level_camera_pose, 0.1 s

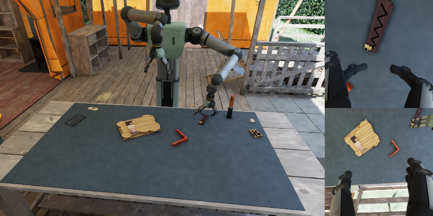R -34 474 1245, 0 100 0, 99 0 -10, 126, tips 0 -75 145, 23 74 147, 0 74 147, -23 74 147. L 348 892 1365, -5 100 1, 98 5 -19, 48, tips 0 33 130, 23 -97 134, 0 -32 132, -23 -102 129. Base. Camera 987, 0 52 86, 100 0 0
R491618561500600500599500490126t500500500i500500500m500500500r500500500 L587723591495600501598505481048t500500500i500500500m500500500r500500500 B500500500

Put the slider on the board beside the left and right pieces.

L586723602496600501593504464050t500501501i500496497m500499500r500499499
